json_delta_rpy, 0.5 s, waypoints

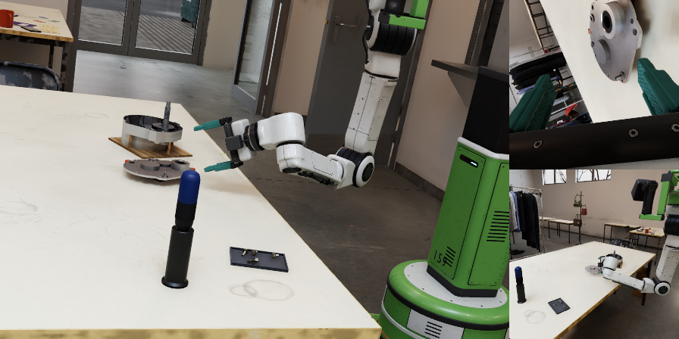R 782 23 107, 71 -56 -43, -33 27 -90, 94. Base. Camera 1245 1670 553, -33 -90 -27, -94 29 17

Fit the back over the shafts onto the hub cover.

{"arm": {"position": {"x": -0.3, "y": 0.2, "z": 95.0}, "rotation": {"roll": -0.1, "pitch": -0.1, "yaw": -0.1}}}
